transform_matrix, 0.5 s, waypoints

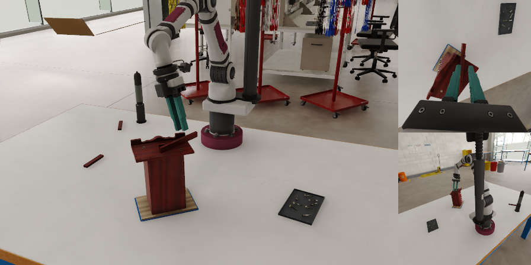R 422 31 241, 4 27 -96, 33 91 27, 17. Camera 1274 463 649, -83 -37 -41, -40 92 -2
matrix: -0.945 0.325 0.044 0.422 0.325 0.908 0.266 0.031 0.046 0.265 -0.963 0.241; gripper: 0.017

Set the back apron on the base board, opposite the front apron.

matrix: -0.944 0.330 -0.001 0.438 0.330 0.944 -0.004 0.030 0.000 -0.004 -1.000 0.214
